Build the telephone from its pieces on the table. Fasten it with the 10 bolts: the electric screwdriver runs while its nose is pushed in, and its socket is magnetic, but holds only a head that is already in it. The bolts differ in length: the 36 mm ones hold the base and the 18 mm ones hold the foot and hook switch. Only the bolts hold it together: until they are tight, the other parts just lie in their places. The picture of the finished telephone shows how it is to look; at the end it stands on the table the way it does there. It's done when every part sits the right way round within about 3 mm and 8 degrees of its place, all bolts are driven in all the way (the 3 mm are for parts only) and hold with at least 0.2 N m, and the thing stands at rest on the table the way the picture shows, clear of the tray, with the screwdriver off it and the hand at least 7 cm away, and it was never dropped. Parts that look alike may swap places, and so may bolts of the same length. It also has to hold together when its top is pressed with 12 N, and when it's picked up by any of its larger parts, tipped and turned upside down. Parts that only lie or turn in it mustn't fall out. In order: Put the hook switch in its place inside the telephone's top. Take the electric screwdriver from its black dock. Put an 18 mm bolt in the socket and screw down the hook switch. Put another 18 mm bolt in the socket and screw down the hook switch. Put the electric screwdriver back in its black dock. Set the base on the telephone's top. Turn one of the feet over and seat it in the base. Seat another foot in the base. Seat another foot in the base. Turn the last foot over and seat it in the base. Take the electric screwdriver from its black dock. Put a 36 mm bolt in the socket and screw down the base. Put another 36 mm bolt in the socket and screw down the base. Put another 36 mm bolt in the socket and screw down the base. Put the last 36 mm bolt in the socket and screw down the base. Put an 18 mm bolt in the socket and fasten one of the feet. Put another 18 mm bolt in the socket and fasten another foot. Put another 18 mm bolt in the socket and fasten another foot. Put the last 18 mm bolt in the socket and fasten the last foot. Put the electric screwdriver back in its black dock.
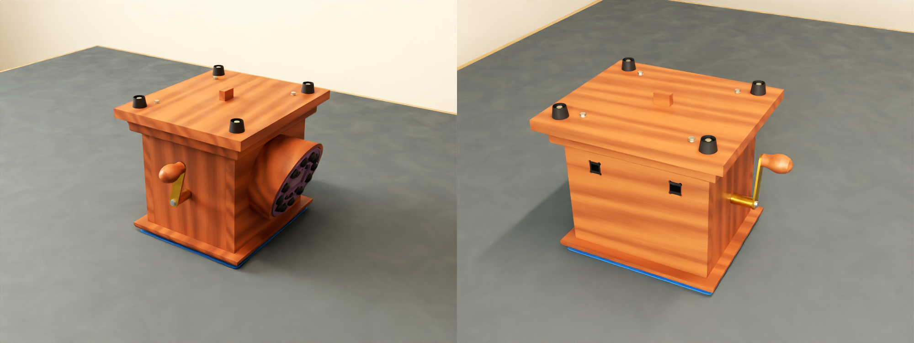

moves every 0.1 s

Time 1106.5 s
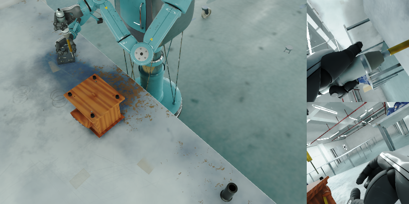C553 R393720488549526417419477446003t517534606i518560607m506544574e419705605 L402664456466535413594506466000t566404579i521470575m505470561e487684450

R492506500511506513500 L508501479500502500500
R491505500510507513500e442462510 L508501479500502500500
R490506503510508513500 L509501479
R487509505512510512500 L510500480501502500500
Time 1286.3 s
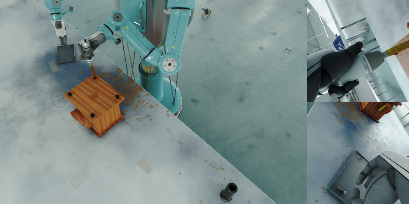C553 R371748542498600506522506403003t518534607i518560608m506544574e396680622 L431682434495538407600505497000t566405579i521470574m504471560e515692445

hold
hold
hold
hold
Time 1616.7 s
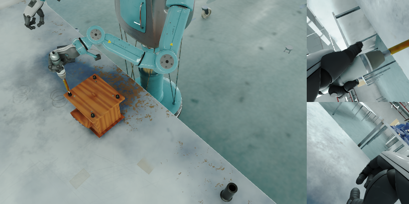C553 R355698510490599487441483421003t518534607i518560608m506543574e388683602 L405675410471537412596504471000t566405579i521470574m505470560e508682437

hold
hold
hold
hold
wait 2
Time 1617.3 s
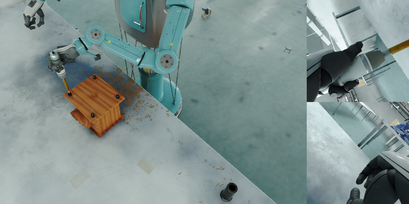C553 R355698510490599487441483421003t518534607i518560608m506543574e388683602 L405675410471537412596504471000t566405579i521470574m505470560e508682437

hold
hold
hold
hold
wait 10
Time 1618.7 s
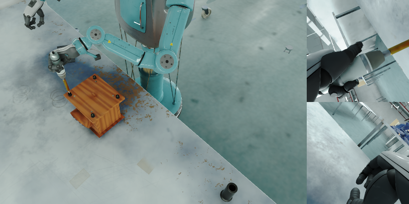C553 R355698510490599487441483421003t518534607i518560608m506543574e388683602 L405675410471537412596504471000t566405579i521470574m505470560e508682437

hold
hold
hold
hold
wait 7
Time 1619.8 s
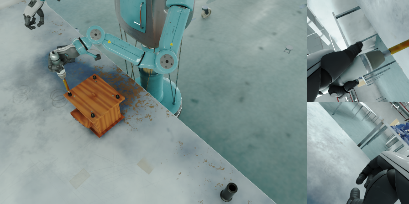C553 R355698510490599487441483421003t518534607i518560608m506543574e388683602 L405675410471537412596504471000t566405579i521470574m505470560e508682437

hold
hold
hold
hold
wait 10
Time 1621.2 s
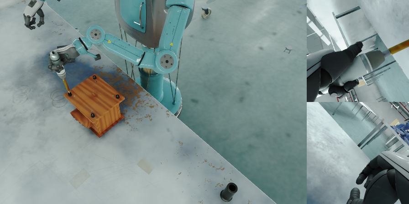C553 R355698510490599487441483421003t518534607i518560608m506543574e388683602 L405675410471537412596504471000t566405579i521470574m505470560e508682437

hold
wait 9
L500500500
L500501500
L500502500
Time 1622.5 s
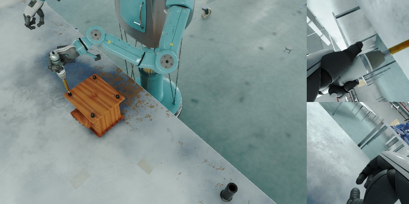C553 R355698510490599487441483421003t518534607i518560608m506543574e388683602 L405675410471537412596504471000t566405579i521470574m505470560e508682437

L500502501
L500503501
hold
L500502500
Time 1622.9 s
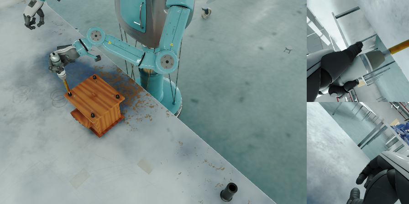C553 R355698510490599487441483421003t518534607i518560608m506543574e388683602 L405676410471537412596504471000t566405579i521470574m505470560e508682438

hold
L500502500
hold
L500502501
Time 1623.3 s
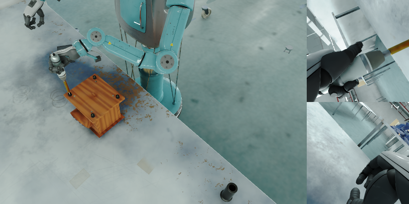C553 R355698510490599487441483421003t518534607i518560608m506543574e388683602 L405677410471537412596504471000t566405579i521470574m505470560e509683438

L500503500
L500499500
hold
hold
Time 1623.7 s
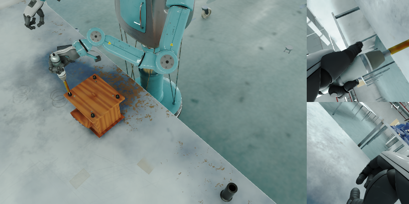C553 R355698510490599487441483421003t518534607i518560608m506543574e388683602 L405677410471538412596504471000t566405579i521470574m505470560e509683438

hold
hold
hold
hold
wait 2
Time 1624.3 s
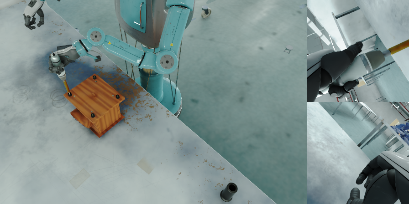C553 R355698510490599487441483421003t518534607i518560608m506543574e388683602 L405677410471537412596504471000t566405579i521470574m505470560e509683438

hold
hold
hold
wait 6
L500498500
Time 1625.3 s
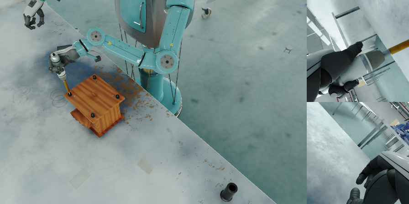C553 R355698510490599487441483421003t518534607i518560608m506543574e388683602 L405677410471537412596504471000t566405579i521470574m505470560e509683438

L501497500
L501497501
L500498501
hold
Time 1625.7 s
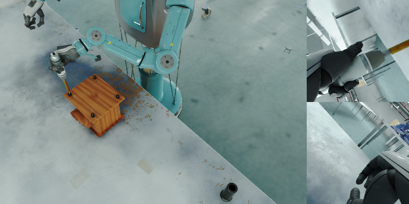C553 R355698510490599487441483421003t518534607i518560608m506543574e388683602 L405676410471537412596504471000t566405579i521470574m505470560e508682438

hold
hold
hold
hold
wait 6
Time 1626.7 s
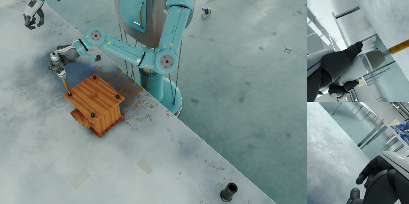C553 R355698510490599487441483421003t518534607i518560608m506543574e388683602 L405676410471537412596504471000t566405579i521470574m505470560e508682438

hold
hold
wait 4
L500500500
L501501500
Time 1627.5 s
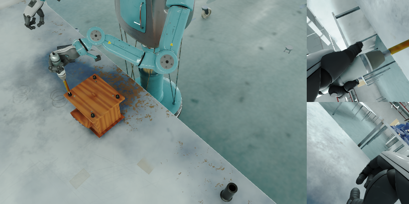C553 R355698510490599487441483421003t518534607i518560608m506543574e388683602 L405676410471537412596504471000t566405579i521470574m505470560e508682438

hold
L500501501
L500501501
L500502501
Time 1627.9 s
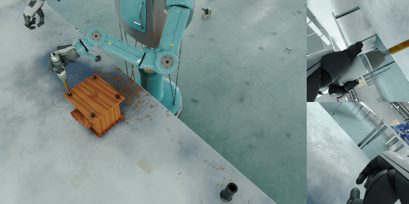C553 R355698510490599487441483421003t518534607i518560608m506543574e388683602 L405677410471537412596504471000t566405579i521470574m505470560e509683438

L500501500
L500502500
L500502500
L500503500
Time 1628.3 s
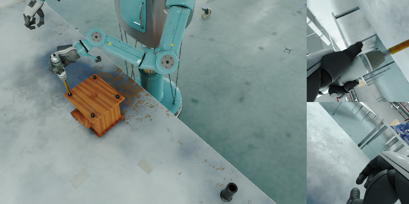C553 R355698510490599487441483421003t518534607i518560608m506543574e388683602 L405678410471537412596504471000t566405579i521470574m505470560e509683438

L500503500
hold
L500502501
L500502501
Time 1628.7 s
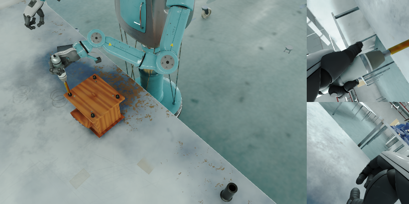C553 R355698510490599487441483421003t518534607i518560608m506543574e388683602 L405679410471537412596504471000t566405579i521470574m505470560e509684438

L500502500
hold
L500501500
hold
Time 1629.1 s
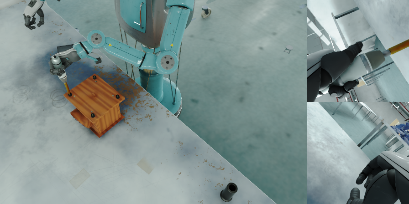C553 R355698510490599487441483421003t518534607i518560608m506543574e388683602 L405680410471537412596504471000t566405579i521470574m505470560e509684439

L500499500
hold
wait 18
L500498500
hold
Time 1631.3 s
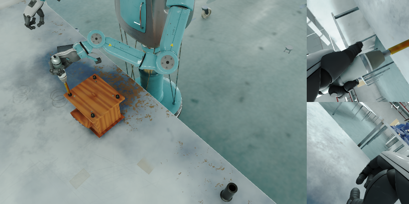C553 R355698510490599487441483421003t518534607i518560608m506543574e388683602 L405679410471537412596504471000t566405579i521470574m505470560e509684439

hold
hold
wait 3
L501501501
hold
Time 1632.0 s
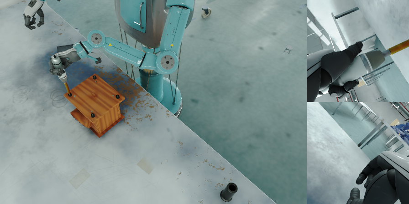C553 R355698510490599487441483421003t518534607i518560608m506543574e388683602 L405680410471537412596504471000t566405579i521470574m505470560e509684439

L500501500
L500501500
L500502500
hold
L500500500
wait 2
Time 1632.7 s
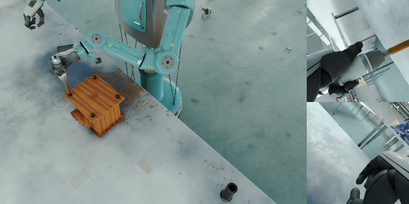C553 R355698510490599487441483421003t518534607i518560608m506543574e388683602 L405680410471537412596504471000t566405579i521470574m505470560e509684439

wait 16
L500501500
L500503500
L500504500
L500506500
L500507500
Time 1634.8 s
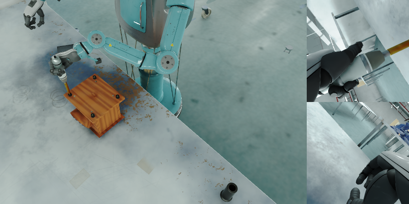C553 R355698511490599487441483421003t518534607i518560608m506543574e388683602 L405680410471537412596504471000t566405579i521470574m505470560e509684439

L500507500
L500507500
hold
hold
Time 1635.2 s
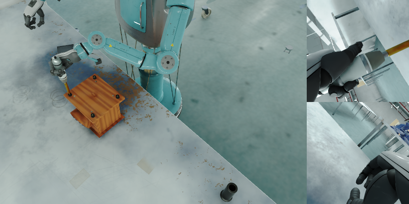C553 R355698511490599487441483421003t518534607i518560608m506543574e388683602 L405681410471538412596505471000t566405579i521470574m504471560e510684439

L500506500
hold
L500506500
hold
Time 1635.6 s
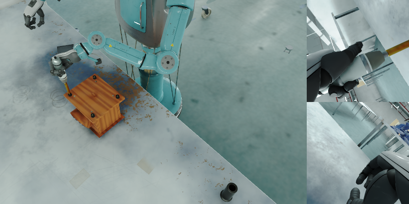C553 R355698511490599487441483421003t518534607i518560608m506543574e388683602 L405681410471538412596505471000t566405579i521470574m504471560e510684439

L500506500
hold
L500506500
hold
